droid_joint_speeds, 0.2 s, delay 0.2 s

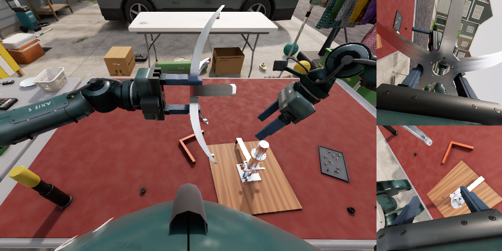R joints 99 66 -100 112 -65 67 -23, 416 -203 290, 0 50 -87, 89 -39 -22, 90. L joints 65 48 -73 114 -25 28 11, 405 -16 397, -1 -100 0, 1 0 100, 64. Torso joints 451. Base. Head 0 47. Camera 109 0 618, 68 0 -73, 0 -100 0

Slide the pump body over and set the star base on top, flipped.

[-0.82, 0.11, 0.44, -0.14, 1.51, -0.42, -1.50, 0.18, -0.11, -0.01, 0.01, -0.03, -0.01, 0.02, -0.10, 0.50, 0.040, 0.000, 0.000, 0.00, 0.00, 0.00]
